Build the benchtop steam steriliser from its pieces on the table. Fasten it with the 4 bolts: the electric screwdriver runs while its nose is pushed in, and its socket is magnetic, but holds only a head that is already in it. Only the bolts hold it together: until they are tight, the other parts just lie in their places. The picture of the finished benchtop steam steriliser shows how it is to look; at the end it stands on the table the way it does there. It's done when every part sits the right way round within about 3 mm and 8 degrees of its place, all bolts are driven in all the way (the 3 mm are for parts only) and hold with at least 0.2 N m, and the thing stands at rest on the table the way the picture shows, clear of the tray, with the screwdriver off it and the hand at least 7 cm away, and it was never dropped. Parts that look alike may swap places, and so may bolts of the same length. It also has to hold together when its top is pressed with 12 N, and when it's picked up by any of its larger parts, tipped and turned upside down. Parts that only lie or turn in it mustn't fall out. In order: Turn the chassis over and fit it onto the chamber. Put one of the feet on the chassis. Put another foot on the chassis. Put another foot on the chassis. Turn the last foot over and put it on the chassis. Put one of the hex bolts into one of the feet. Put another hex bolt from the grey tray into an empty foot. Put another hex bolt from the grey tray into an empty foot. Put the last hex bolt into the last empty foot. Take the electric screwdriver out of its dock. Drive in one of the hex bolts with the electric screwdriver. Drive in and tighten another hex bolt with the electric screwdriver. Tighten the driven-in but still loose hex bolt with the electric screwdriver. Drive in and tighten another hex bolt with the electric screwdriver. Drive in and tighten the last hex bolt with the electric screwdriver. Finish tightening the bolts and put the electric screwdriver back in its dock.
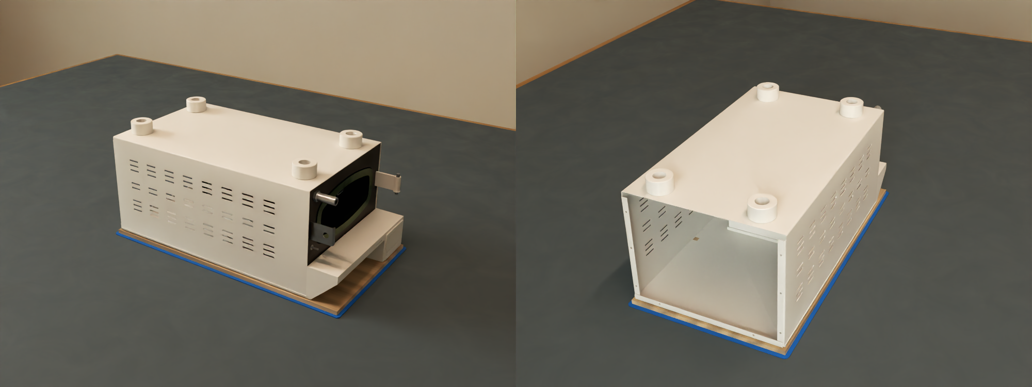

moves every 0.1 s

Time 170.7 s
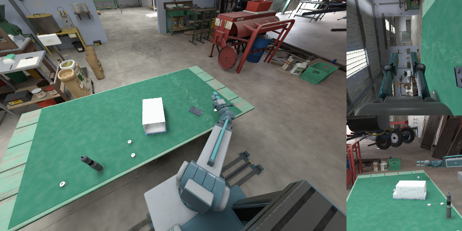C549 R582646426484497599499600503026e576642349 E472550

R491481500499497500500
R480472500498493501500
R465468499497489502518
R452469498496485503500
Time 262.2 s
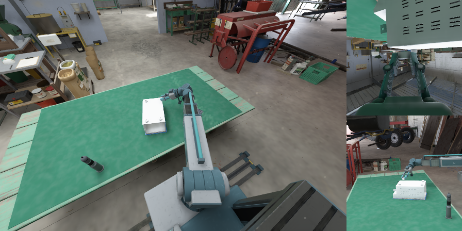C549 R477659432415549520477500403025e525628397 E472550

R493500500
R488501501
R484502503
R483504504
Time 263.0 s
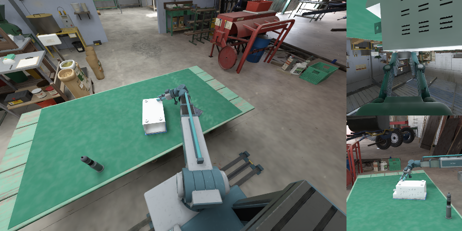C549 R469662434415549520477500403025e518630398 E472550

R500503500
R500502500
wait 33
R500501500500500499515
hold
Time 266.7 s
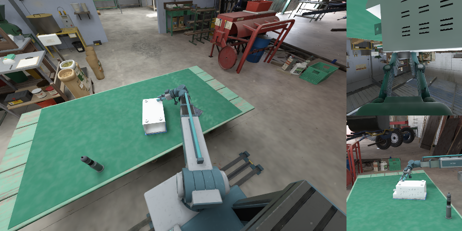C549 R469662434415549520477500403025e518631398 E472550

hold
hold
hold
hold
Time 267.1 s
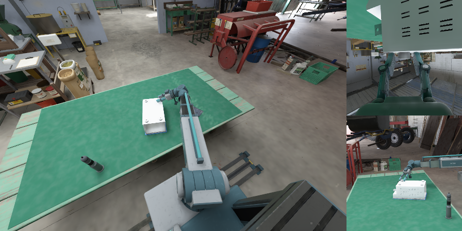C549 R469662434416550520477500403040e518631398 E472550

R500496500
R500490500
R502484500501499499500
R506482500505497497500
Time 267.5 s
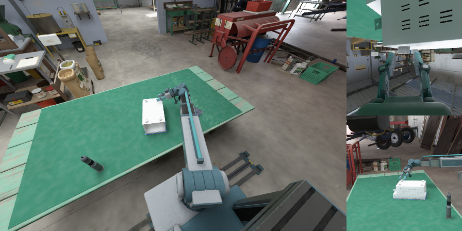C549 R470659434416550519478501402040e518628398 E472550

R511485499509494493471
R516491499512490490500
R519498499514488489500
R521502500515487488500
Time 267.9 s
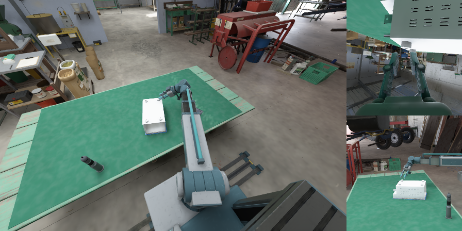C549 R475656434420557518491517402019e521622399 E472550

R522504499515487488500
R523505498515487488500
R522505497514486488500
R522506498514485487500
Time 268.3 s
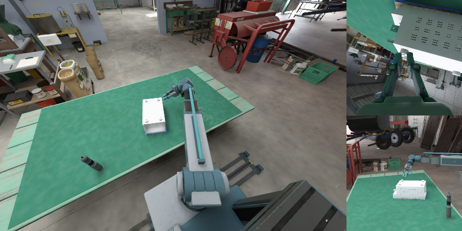C549 R483657433426566516510535407011e524620399 E472550

R521506499513485487500
R522506499513484488500
R522506499512484488500
R522507499512484488500
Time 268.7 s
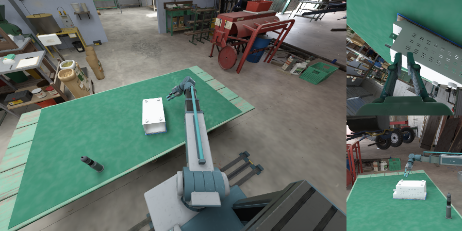C549 R491659432434574514534545418011e527617399 E472550

R522508499511483488500
R522508498511483488500
R523508498510482488500
R523508498510482488500
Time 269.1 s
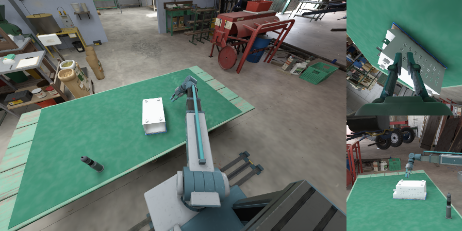C549 R499662432443581511557549434011e529616400 E472550

R523508499510482488500
R522508499509482488500
R522508498508481489500
R522508499507481489500
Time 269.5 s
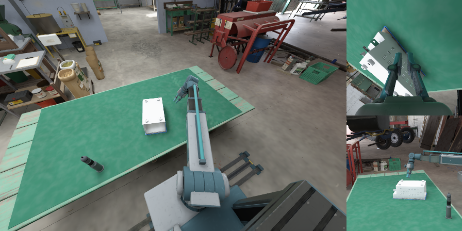C549 R507665431452588508576546454011e531616401 E472550

R522508499507480489500
R522508499507480489500
R523508499506480489500
R523509498505480489500
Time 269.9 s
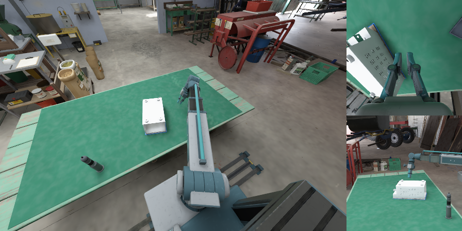C549 R515668431463593505590537478011e533616402 E472550

R524509498504480489500
R524510498504479489500
R524510498503479489500
R524509498503479489500
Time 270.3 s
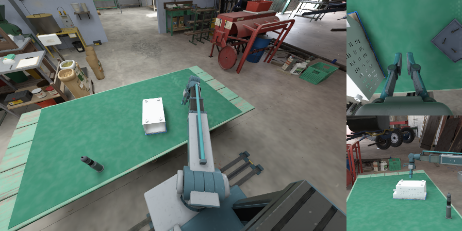C549 R523671430475597501597525504011e535617403 E472550

R524509498502479490500
R524509498501479490500
R523511499500478490500
R523511499500478490500
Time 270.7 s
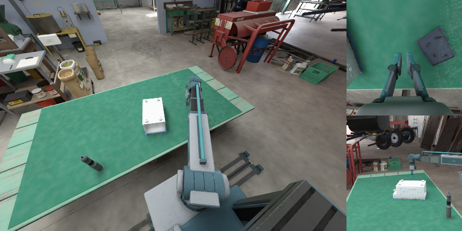C549 R531675429487599497594514530011e537618404 E472550

R523512499499478491500
R523511499498479491500
R523511498498479491500
R523512498497478491500
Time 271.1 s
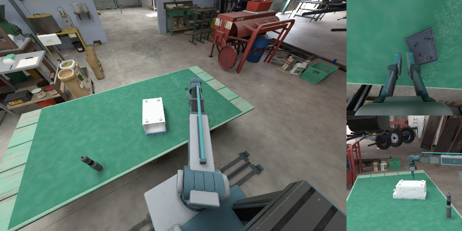C549 R538678429497600494586506551011e538621406 E472550

R523513497496478491500
R523514497495478492500
R523514497495479492500
R522515498495481493500
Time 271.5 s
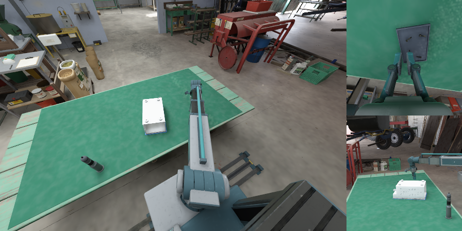C549 R548684427511599489567501574011e539626408 E472550

R518515499496484494500
R513515499497488496500
R508511499498493497500
hold
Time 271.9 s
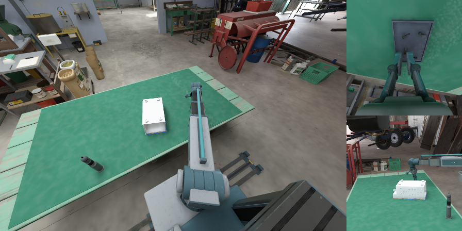C549 R552689427517598487557501582011e540630408 E472550

hold
hold
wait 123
R501501499
R503502498
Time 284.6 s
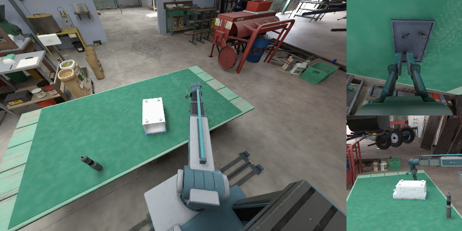C549 R552689427517598487557501582011e540631408 E472550

R504502498
R505503498
R505503497
R505504497
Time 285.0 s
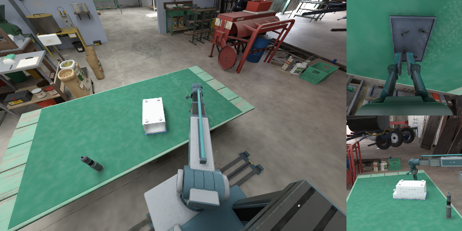C549 R554690426517598487557501582011e541632408 E472550

R505503497
R505504497
R505504497
R504505497
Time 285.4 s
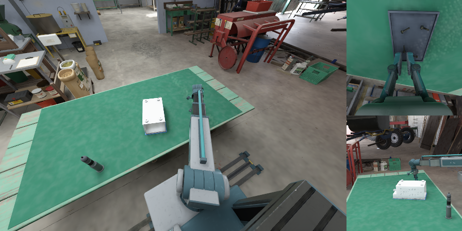C549 R556692425517598487557501582011e543633407 E472550

R503506498
R502506499
R502506500
R501506500
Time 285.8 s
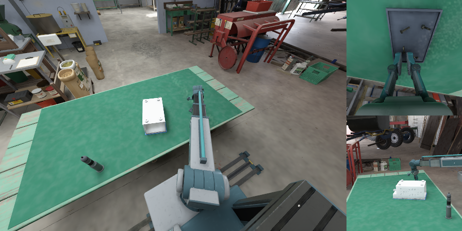C549 R557694424517598487557501582011e544635406 E472550

hold
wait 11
R500501500
hold
R500501500500500500489
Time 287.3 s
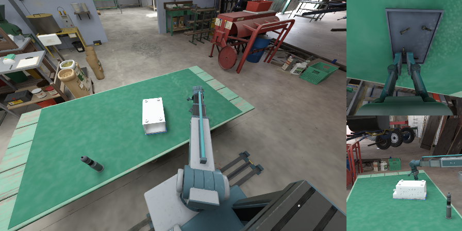C549 R557695424517598487557501582011e544636406 E472550

hold
hold
hold
R500501500
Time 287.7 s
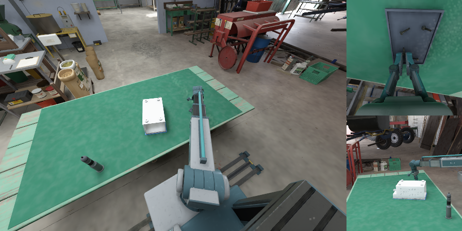C549 R557695424517598487557501582007e544636406 E472550

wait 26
R500499500
R500493500
R496483500
R488471499500498496500
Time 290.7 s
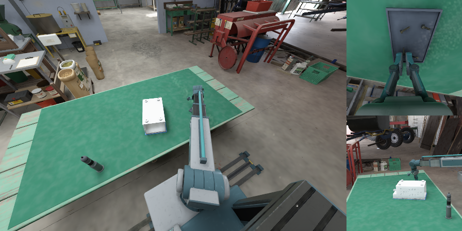C549 R556692424517598487557501582007e543634406 E472550

R477464499500495492500
R464462499500491487500
R453465499500489484500
R448469500500488482500
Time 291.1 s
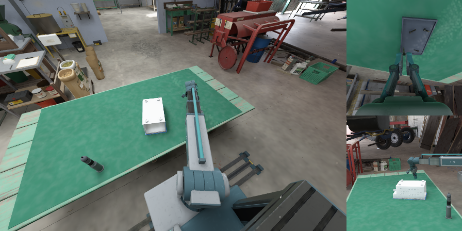C549 R545680424531594489549494587007e527625404 E472550

R446472500500488481500
R446474500500487481500
R446476500500487481500
R447480500500487481500
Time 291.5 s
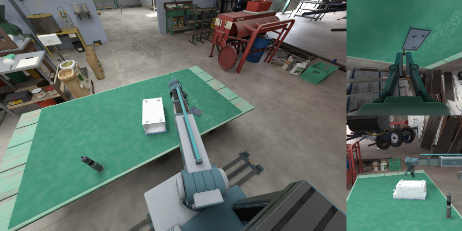C549 R529671424551586494535486593007e501621401 E472550

R447482500500488481500
R446483500500488481500
R445482500500488481500
R446482501500487481500
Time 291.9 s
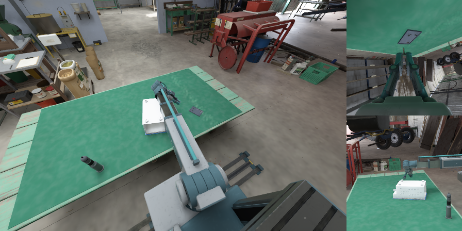C549 R510664424570572503516480597007e476623397 E472550

R447482501500487481500
R447483501500487481500
R447484501500488481500
R447486502501487481500
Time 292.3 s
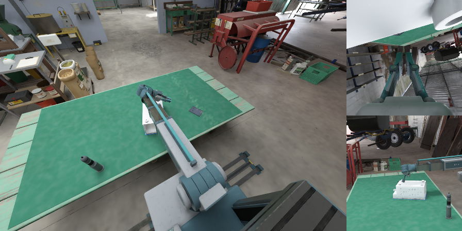C549 R489657425584551517493479598007e453626393 E472550

R447487502501487481500
R447489502500487481500
R447490502500488481500
R447492502500488481500
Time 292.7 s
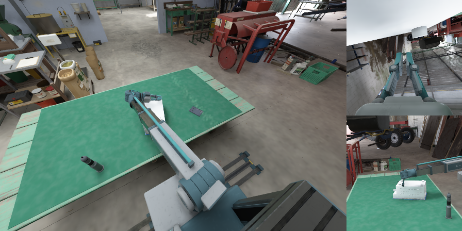C549 R470653426590531531473483595007e434633388 E472550

R448493502500487481500
R448494503500487481500
R450497504500487481500
R453503505501488482500
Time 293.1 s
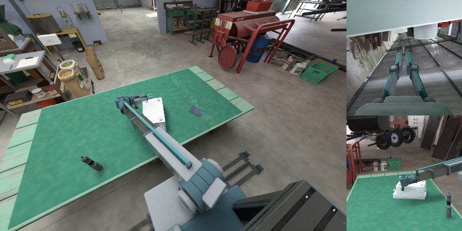C549 R452651427589510545456491589007e418641383 E472550

R461509505501490484500
R474513505500493489500
R486514504500496494500
R495510502
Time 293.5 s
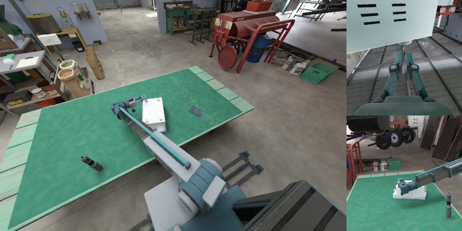C549 R441654429585496553447499585007e410651381 E472550

R499505501500499499500
hold
R500500500
hold
hold
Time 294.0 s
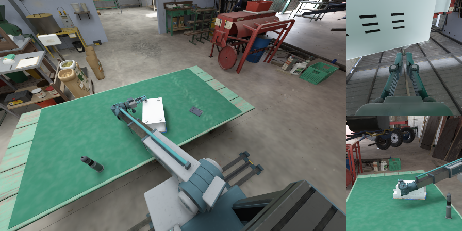C549 R441655429584495554446499584007e410652380 E472550

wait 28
R500501499
R499502499501500501500
R499503498
R498504498501500501500
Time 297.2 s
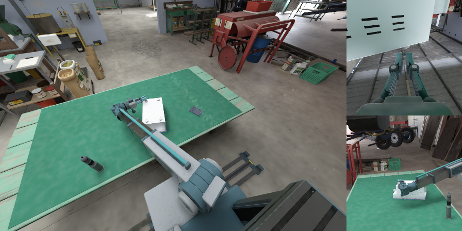C549 R441656429584496554446498584007e410653380 E472550

R499505498501500501500
R499505499
R499505500
R499504500
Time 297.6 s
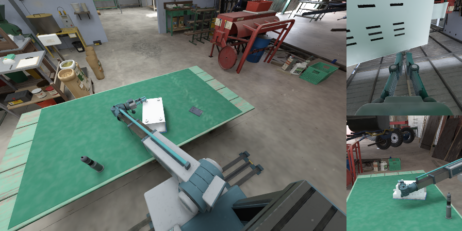C549 R440658429584496554446497584007e410654380 E472550

R500503500
R500502500
hold
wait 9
R501500501499500500500
